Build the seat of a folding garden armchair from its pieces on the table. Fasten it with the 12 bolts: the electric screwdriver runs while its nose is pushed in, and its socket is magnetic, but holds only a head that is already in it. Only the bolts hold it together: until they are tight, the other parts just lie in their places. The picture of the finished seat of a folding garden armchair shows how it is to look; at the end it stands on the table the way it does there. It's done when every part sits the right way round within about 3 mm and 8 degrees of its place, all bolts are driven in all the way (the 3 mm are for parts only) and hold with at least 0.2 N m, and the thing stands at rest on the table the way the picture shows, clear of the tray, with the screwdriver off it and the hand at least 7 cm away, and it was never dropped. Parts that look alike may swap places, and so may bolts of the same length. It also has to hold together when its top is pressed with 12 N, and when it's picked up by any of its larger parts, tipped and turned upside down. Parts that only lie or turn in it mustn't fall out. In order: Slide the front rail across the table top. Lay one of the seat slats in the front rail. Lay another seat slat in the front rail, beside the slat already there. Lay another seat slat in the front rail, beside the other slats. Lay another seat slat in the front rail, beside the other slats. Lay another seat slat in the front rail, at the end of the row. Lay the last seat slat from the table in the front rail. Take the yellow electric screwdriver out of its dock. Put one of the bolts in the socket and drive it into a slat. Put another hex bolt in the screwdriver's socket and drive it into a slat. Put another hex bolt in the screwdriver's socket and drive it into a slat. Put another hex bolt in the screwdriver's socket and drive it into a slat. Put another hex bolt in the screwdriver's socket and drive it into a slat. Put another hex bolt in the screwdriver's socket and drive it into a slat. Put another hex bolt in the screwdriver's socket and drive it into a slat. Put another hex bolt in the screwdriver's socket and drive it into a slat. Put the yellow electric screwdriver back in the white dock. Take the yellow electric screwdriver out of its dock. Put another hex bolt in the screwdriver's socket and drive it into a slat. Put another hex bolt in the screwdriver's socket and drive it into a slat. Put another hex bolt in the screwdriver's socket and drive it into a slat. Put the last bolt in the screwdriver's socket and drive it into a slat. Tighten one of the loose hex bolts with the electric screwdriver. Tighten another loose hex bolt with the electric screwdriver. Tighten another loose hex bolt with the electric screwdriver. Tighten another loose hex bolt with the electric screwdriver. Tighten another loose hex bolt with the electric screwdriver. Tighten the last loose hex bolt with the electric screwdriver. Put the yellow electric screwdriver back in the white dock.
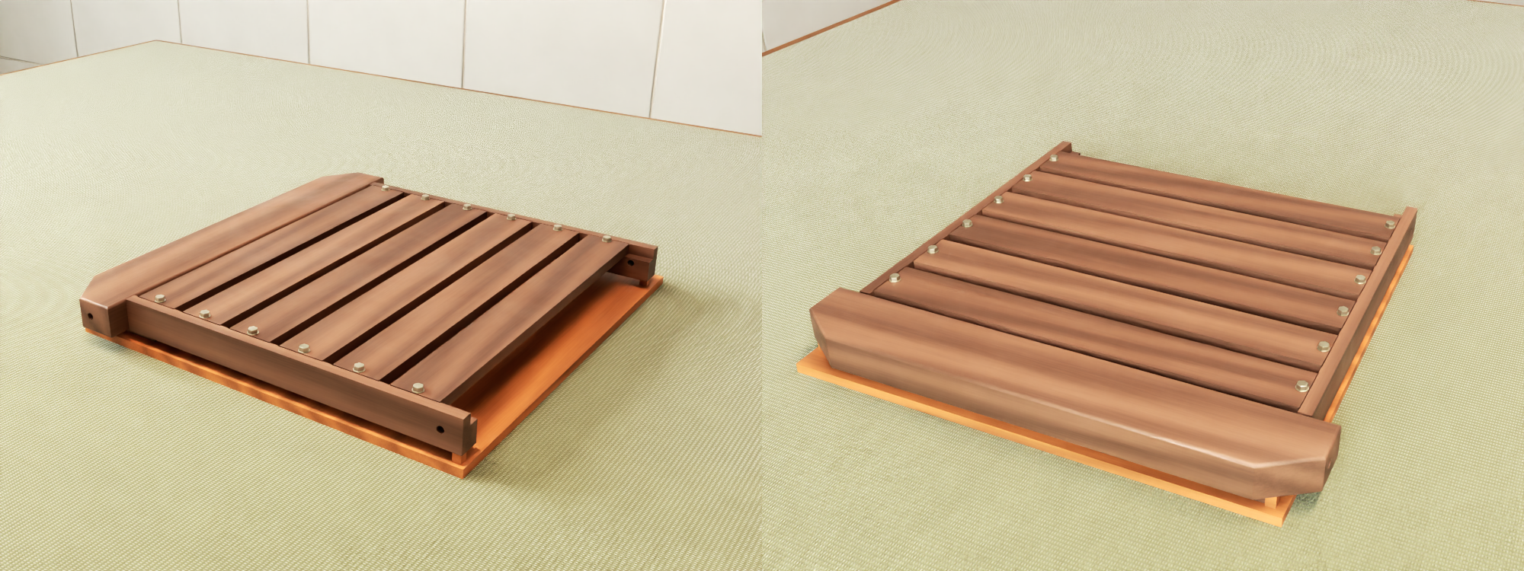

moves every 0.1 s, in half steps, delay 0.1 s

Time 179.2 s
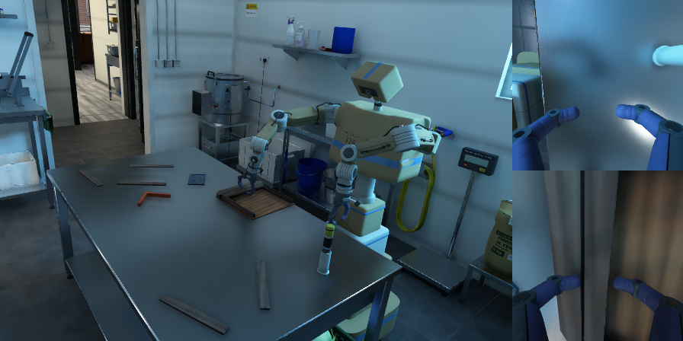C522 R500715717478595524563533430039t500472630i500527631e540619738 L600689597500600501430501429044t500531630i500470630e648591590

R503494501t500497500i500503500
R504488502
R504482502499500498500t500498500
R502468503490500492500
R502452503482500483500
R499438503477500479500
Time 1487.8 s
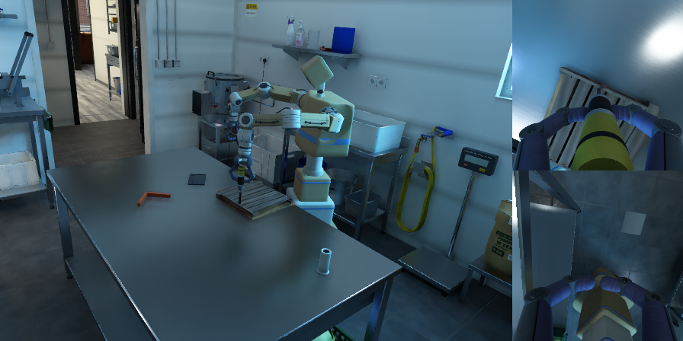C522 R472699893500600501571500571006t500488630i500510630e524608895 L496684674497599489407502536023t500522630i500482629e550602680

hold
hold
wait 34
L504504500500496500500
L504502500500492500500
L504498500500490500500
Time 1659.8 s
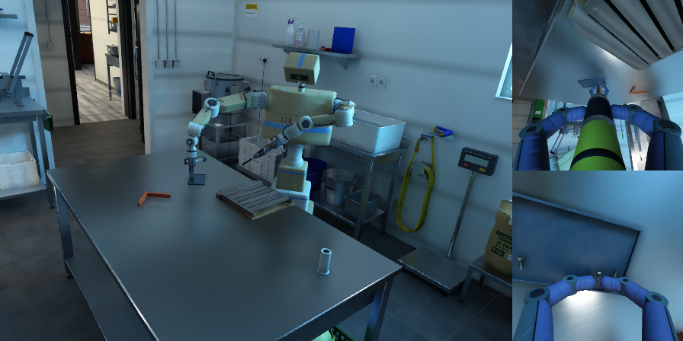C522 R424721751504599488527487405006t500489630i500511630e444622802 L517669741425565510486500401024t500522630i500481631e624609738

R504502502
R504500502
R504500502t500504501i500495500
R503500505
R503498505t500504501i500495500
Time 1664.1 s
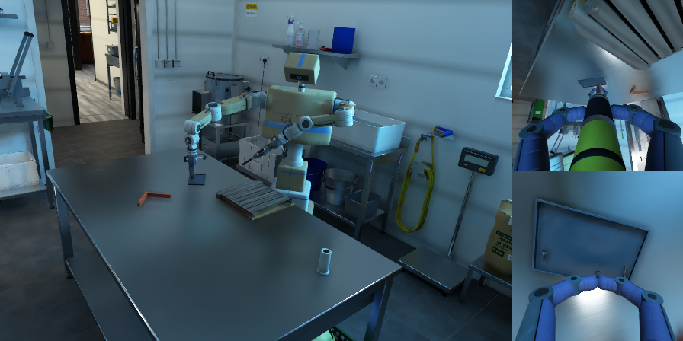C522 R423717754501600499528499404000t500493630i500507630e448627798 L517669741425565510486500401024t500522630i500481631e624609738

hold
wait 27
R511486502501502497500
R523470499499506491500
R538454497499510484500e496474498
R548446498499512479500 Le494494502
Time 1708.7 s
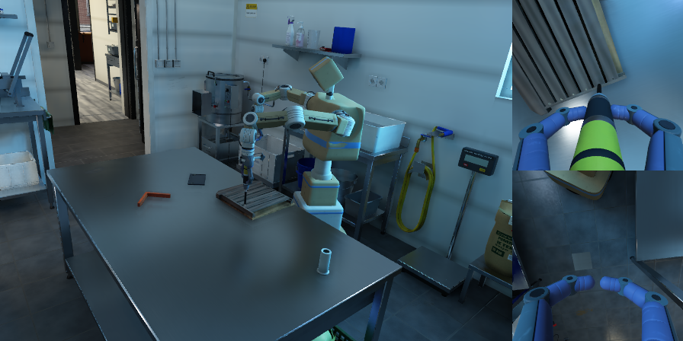C522 R513699897499600499412499452006t500488630i500511630e561611911 L502680667501600503537502407024t500522630i500481630e554600680

hold
L506498498
L507496500
hold
L507496503
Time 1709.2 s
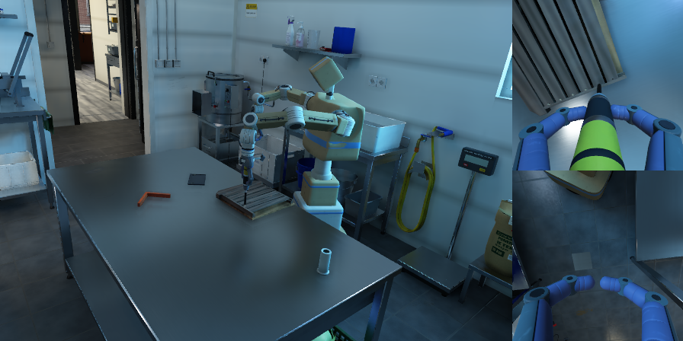C522 R513699897500600499412499452006t500488630i500511630e561611911 L502681667501600503537502407024t500522630i500481630e554600680

L504498502
L503498501
L503498498
hold
L511496498
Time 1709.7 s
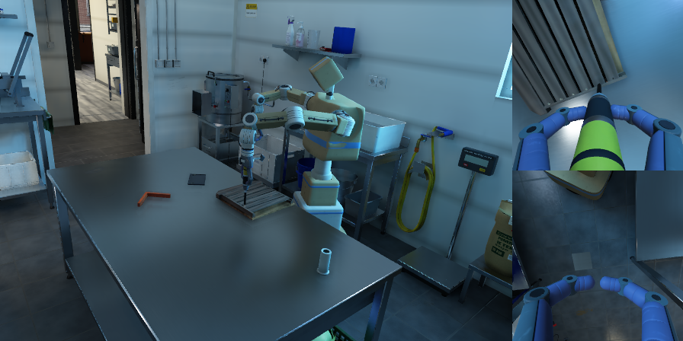C522 R513699897500600499412499452006t500488630i500511630e561611911 L502681668501600503537502407024t500522630i500481630e553601681

L510496501
L508496502
L505496504
L503496501
L503498498
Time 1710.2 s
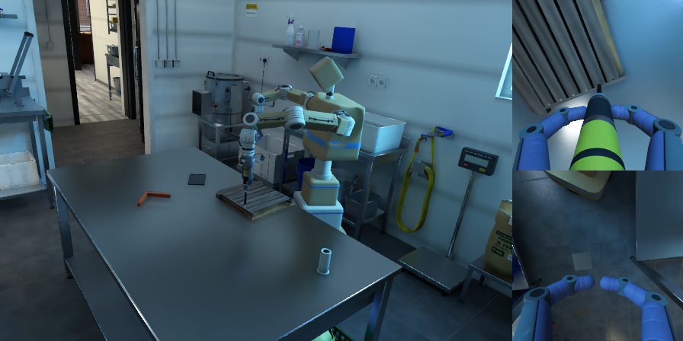C522 R513699897499600499412499452006t500488630i500511630e561611911 L502681668501600503537502407024t500522630i500481630e554600680

hold
L507500500
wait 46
L506498498
L506494498
L506492498
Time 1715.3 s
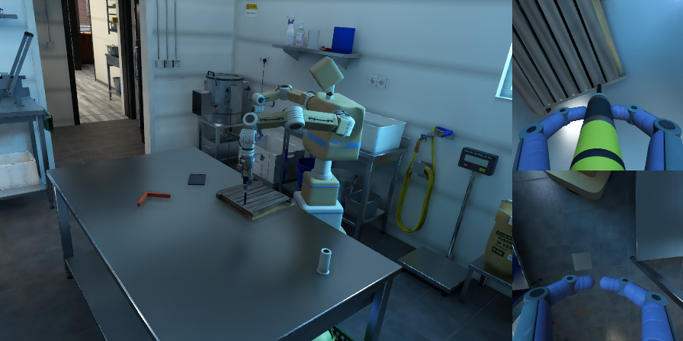C522 R513699897500600499412499452006t500488630i500511630e561611911 L502681668501600503537502407024t500522630i500481630e554601680

hold
L507496500
L508500502
hold
hold
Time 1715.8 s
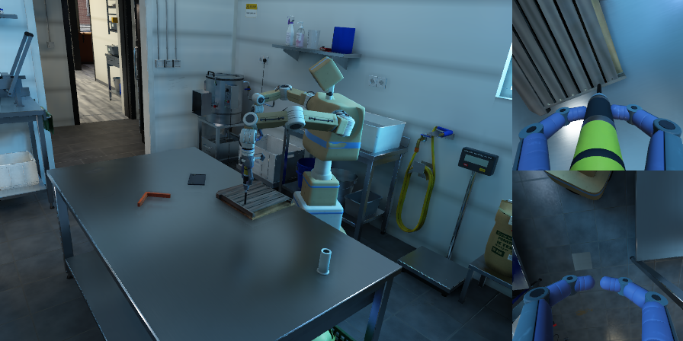C522 R513699897499600499412499452006t500488630i500511630e561611911 L502681668501600503537502407024t500522630i500481630e554600680

hold
L504498500
L503498498
hold
L506498498
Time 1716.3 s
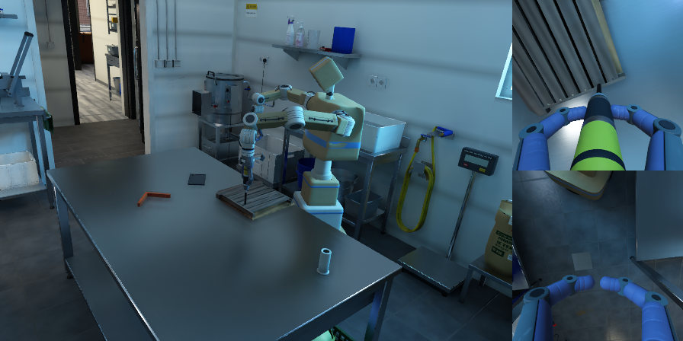C522 R513699897499600499412499452006t500488630i500511630e561611911 L502681667501600503537502407024t500522630i500481630e554601680

L510496501
L508496502
L507496503
L504498502
L502498499
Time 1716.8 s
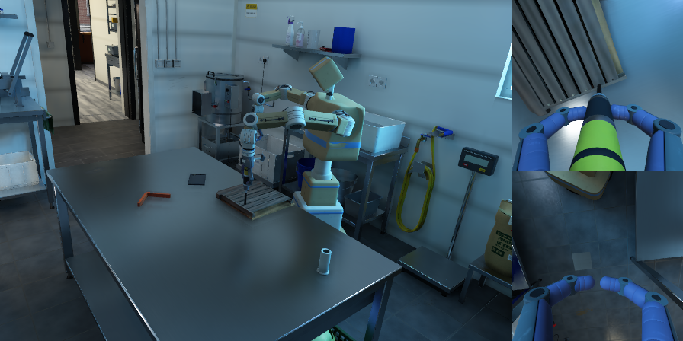C522 R513699897499600499412499452006t500488630i500511630e561611911 L502681668501600503537502407024t500522630i500481630e554600679

L503498498
L506496498
hold
L507498500
hold
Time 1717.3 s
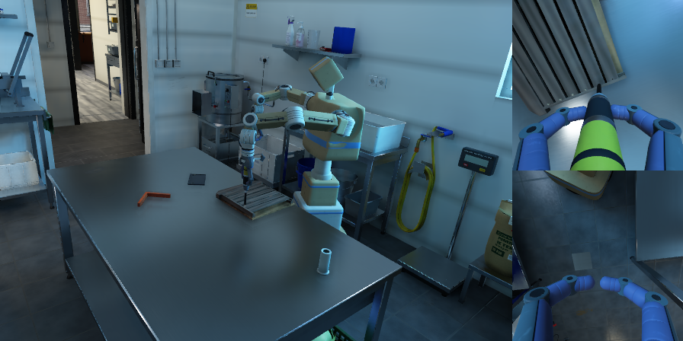C522 R513699897499600499412499452006t500488630i500511630e561611911 L502681667501600503537502407024t500522630i500481630e554601680

hold
hold
hold
hold
hold
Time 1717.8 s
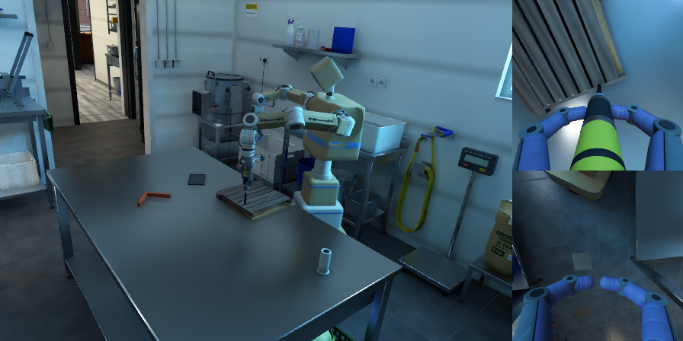C522 R513699897500600499412499452006t500488630i500511630e561611911 L502681667501600503537502407024t500522630i500481630e554601680

hold
hold
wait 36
L506498501
L506500501
L506502501
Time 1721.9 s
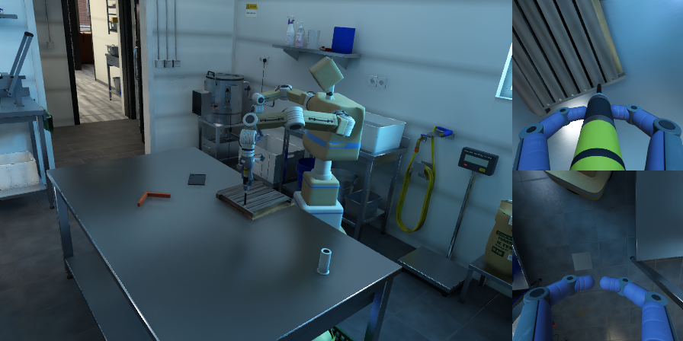C522 R513699897500600499412499452006t500488630i500511630e561611911 L502682667501600503537502407024t500522630i500481630e554601680

L507502500
L507500500
hold
L507498500
L507500500
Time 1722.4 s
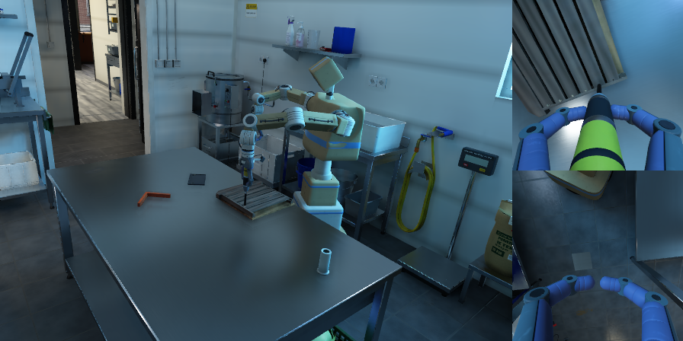C522 R513699897500600499412499452006t500488630i500511630e561611911 L502683668501600503537502407024t500522630i500481630e554601680

hold
L506498501
L504498502
hold
hold
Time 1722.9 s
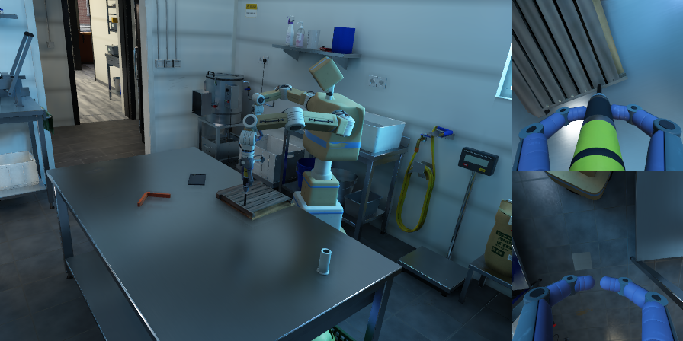C522 R513699897499600499412499452006t500488630i500511630e561611911 L502683668501600503537502407024t500522630i500481630e554602680

hold
L506498498
hold
L508496497
hold
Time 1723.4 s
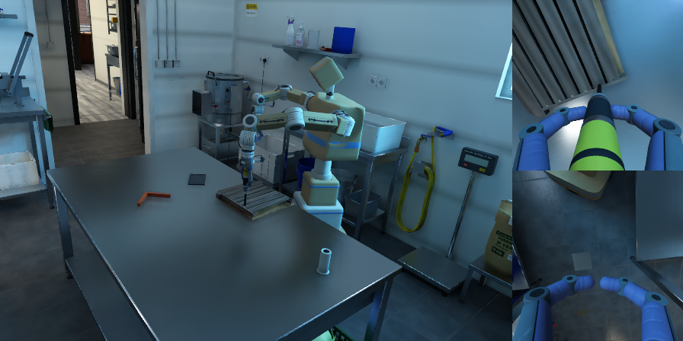C522 R513699897500600499412499452006t500488630i500511630e561611911 L502683668501600503537502407024t500522630i500481630e554602680

L506498498
L506498498
hold
hold
L504498500
hold
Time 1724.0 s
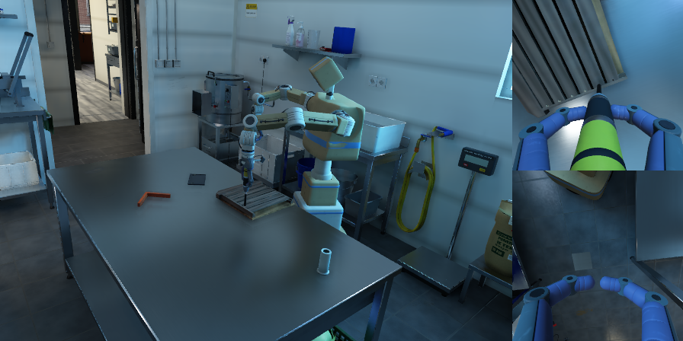C522 R513699897499600499412499452006t500488630i500511630e561611911 L502683667501600503537503407024t500522630i500481630e554602679

L506498501
hold
hold
hold
hold
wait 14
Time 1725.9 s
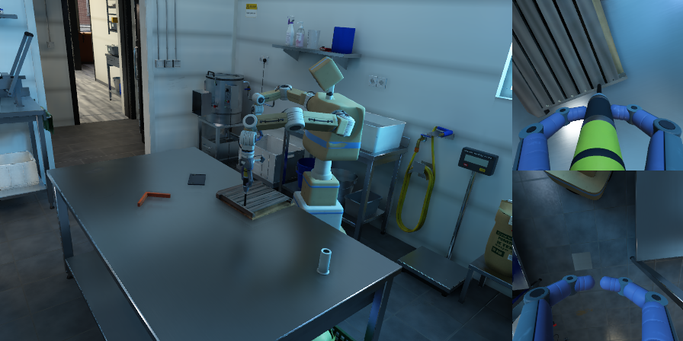C522 R513699897500600499412499452006t500488630i500511630e561611911 L502683667501600503537502407024t500522630i500481630e554602680

hold
hold
hold
hold
hold
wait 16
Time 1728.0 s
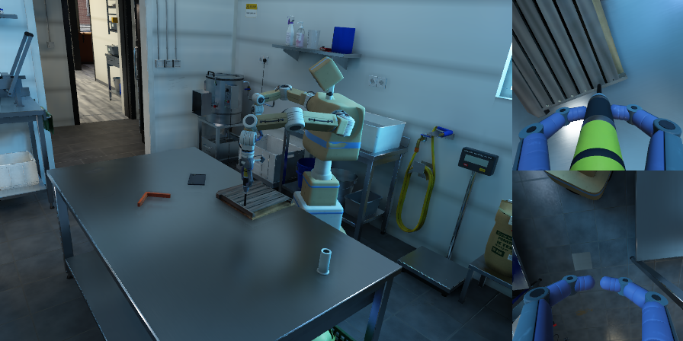C522 R513699897500600499412499452006t500488630i500511630e561611911 L502683667501600503537502407024t500522630i500481630e554602680

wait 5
L504500500
L506502501
L506504501i500530479
L507506500
L506506498
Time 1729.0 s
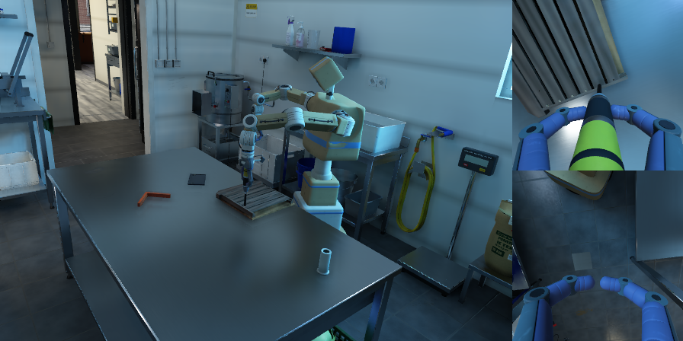C522 R513699897499600499412499452006t500488630i500511630e561611911 L502683668501600503537502407024t500522630i500481630e554602680

L506508498
hold
hold
L506506498
hold
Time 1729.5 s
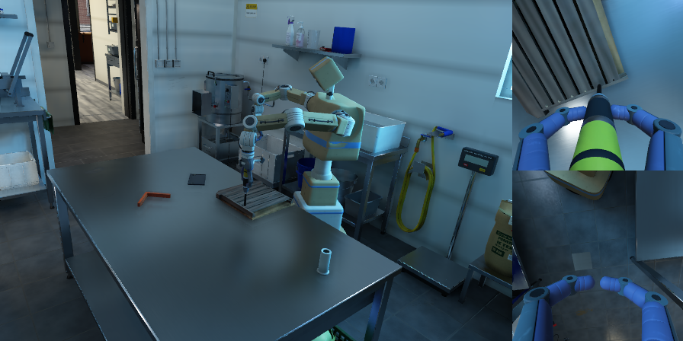C522 R513700897499600499412499452006t500488630i500511630e561611911 L502684668501600503537502407024t500522630i500481630e554603680

hold
hold
hold
hold
hold
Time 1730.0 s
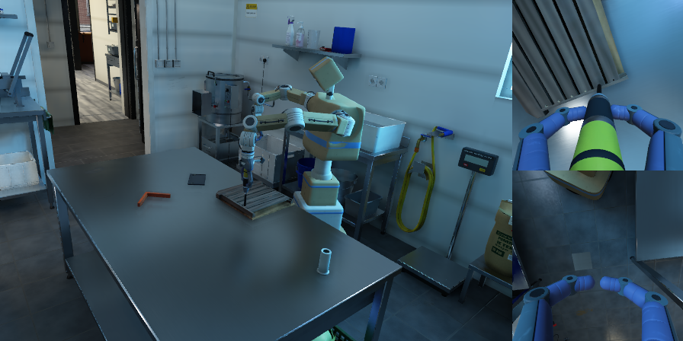C522 R513700897500600499412499452006t500488630i500511630e561611911 L502684668501600503537502407024t500522630i500481630e554603680

hold
hold
hold
hold
hold
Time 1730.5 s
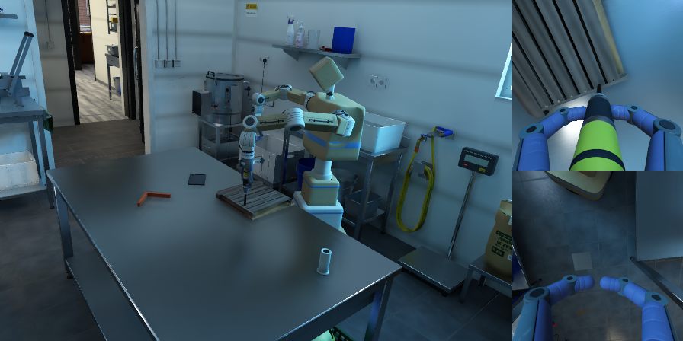C522 R513699897499600499412499452006t500488630i500511630e561611911 L502684668501600503537502407024t500522630i500481630e554603680

hold
hold
hold
hold
hold
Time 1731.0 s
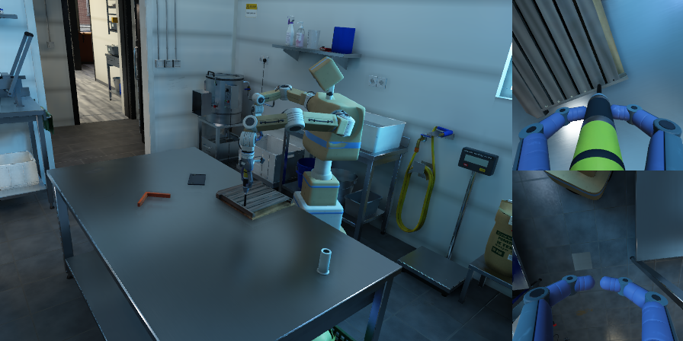C522 R513699897499600499412499452006t500488630i500511630e561611911 L502684667501600503537502407024t500522630i500481630e554603680

hold
hold
hold
hold
hold
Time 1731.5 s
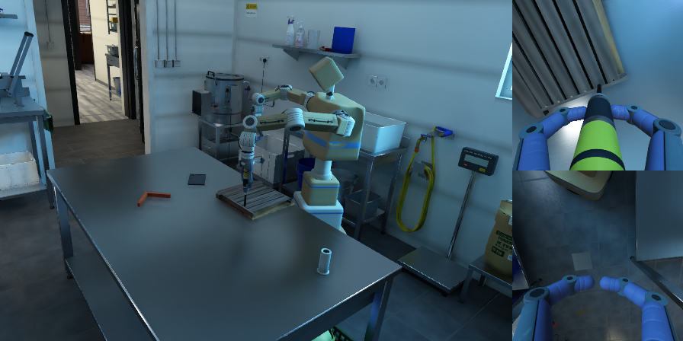C522 R513699897499600499412499452006t500488630i500511630e561611911 L502684667501600503537502407024t500522630i500481630e554603680

hold
hold
hold
hold
hold
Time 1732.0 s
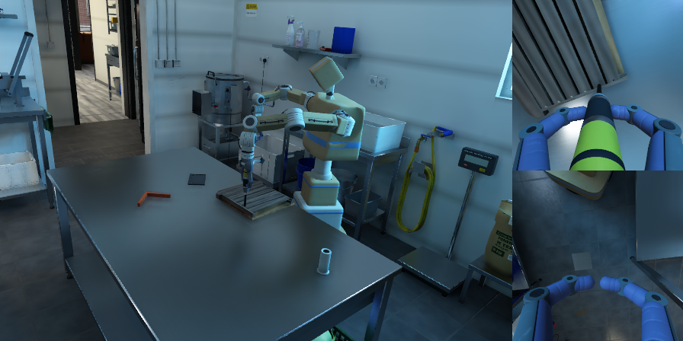C522 R513699897499600499412499452006t500488630i500511630e561611911 L502684667501600503537502407024t500522630i500481630e554603680

hold
hold
hold
hold
hold
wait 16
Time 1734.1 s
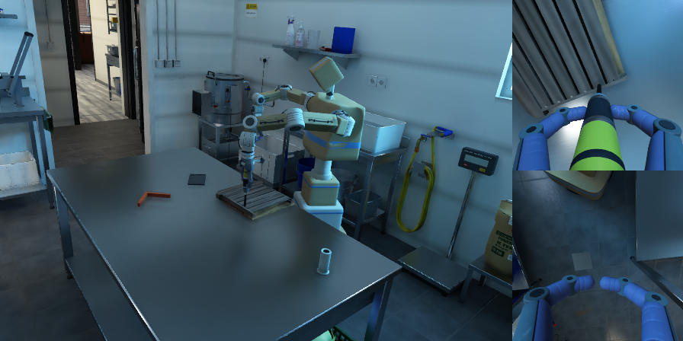C522 R513699897499600499412499452006t500488630i500511630e561611911 L502684667501600503537502407024t500522630i500481630e554603680

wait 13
L506504501
L506510501
L504516500
L506516498
L507518500t500481489
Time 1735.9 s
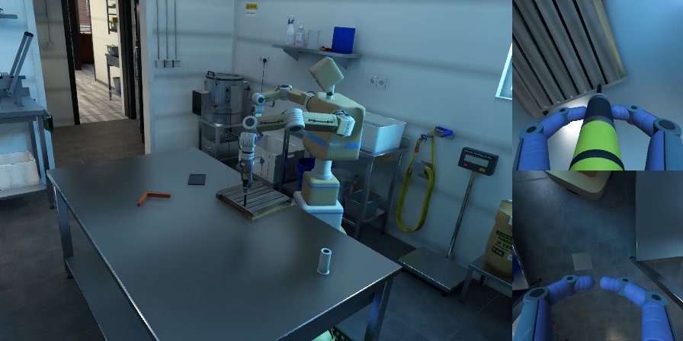C522 R513699897499600499412499452006t500488630i500511630e561611911 L502685668501600503537502407024t500522630i500480630e553603680

L506520498
hold
Li500530481
L506520498
hold
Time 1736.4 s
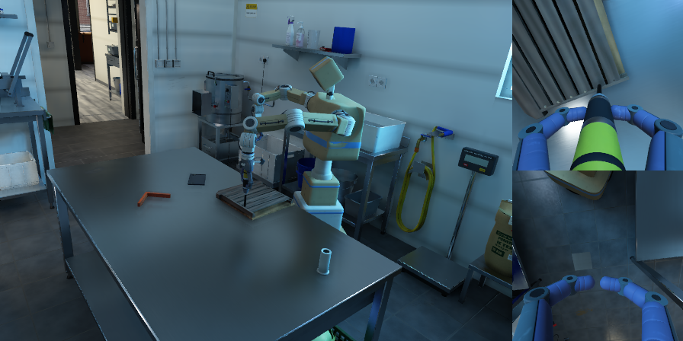C522 R513700897499600499412499452006t500488630i500511630e561611911 L502686668501600503537502407025t500522629i500481629e553604680

hold
L506518498
hold
hold
hold
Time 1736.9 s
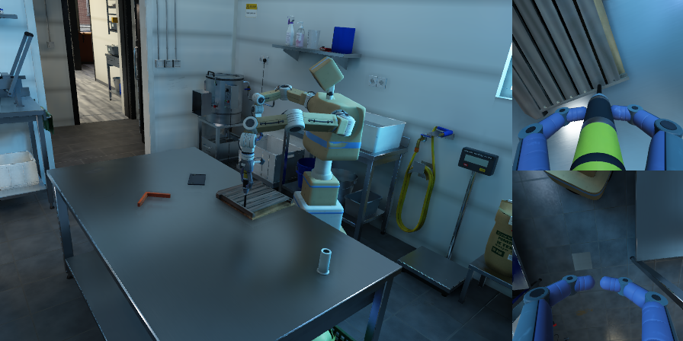C522 R513700897499600499412499452006t500488630i500511630e561611911 L502686668501600503537503407025t500522628i500481629e553604680

hold
L506518498
hold
hold
L504518500
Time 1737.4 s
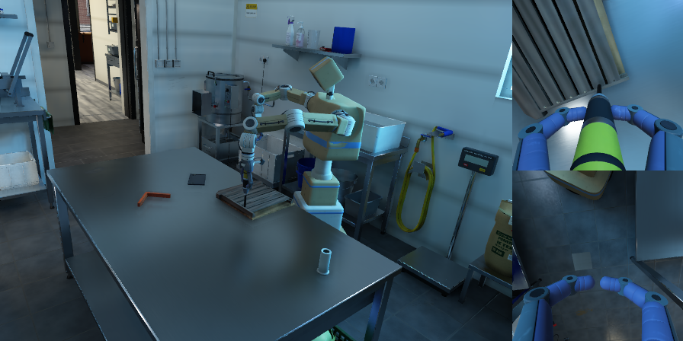C522 R513699897499600499412499452006t500488630i500511630e561611911 L502686668501600503537503407025t500522629i500481629e553604680

L504518500
hold
hold
hold
hold
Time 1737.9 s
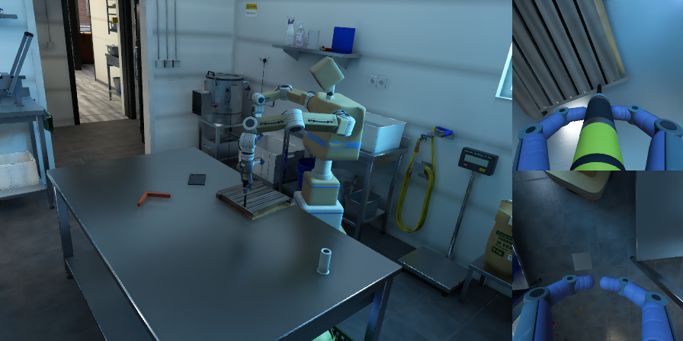C522 R513699897499600499412499452006t500488630i500511630e561611911 L502686668501600503537502407025t500522629i500481629e553604680

hold
hold
Le493530512
Re497500499
L507518500
hold
